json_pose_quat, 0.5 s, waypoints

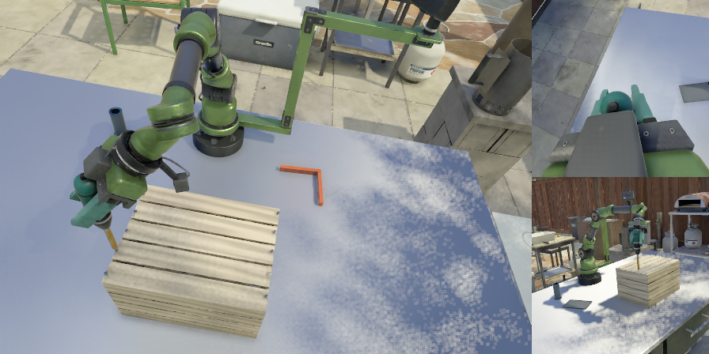R 548 -101 355, 33 -62 -71, -88 -47 0, 39. Camera 820 168 840, -64 1 -77, -13 98 12
{"arm": {"position": [0.548, -0.101, 0.355], "rotation": [0.198, 0.793, -0.475, 0.326], "gripper": 0.039}}

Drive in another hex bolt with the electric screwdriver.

{"arm": {"position": [0.548, -0.101, 0.350], "gripper": 0.029}}
